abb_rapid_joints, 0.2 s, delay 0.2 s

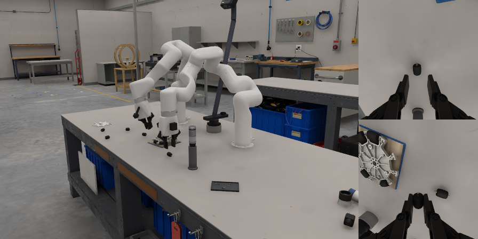R joints 100 27 -83 136 52 60 -48, 413 -150 844, -17 24 -95, 47 -83 -30, 20. L joints 90 46 -81 130 57 59 -116, 486 229 833, -1 0 -100, -100 -1 1, 37. Camera 1299 1582 1344, -53 -82 -24, -84 55 -2
T_ROB_R: MoveAbsJ [100.1,27.3,-83.3,136.0,52.3,60.5,-48.0], vmax, fine, tool0;
T_ROB_R: g_MoveTo 20.1;
T_ROB_L: MoveAbsJ [90.1,46.3,-81.3,129.8,56.5,58.6,-115.6], vmax, fine, tool0;
T_ROB_L: g_MoveTo 37.4;

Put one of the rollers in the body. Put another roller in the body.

T_ROB_R: MoveAbsJ [93.5,32.3,-70.5,126.9,59.5,63.4,-42.3], vmax, fine, tool0;
T_ROB_R: g_MoveTo 0.0;
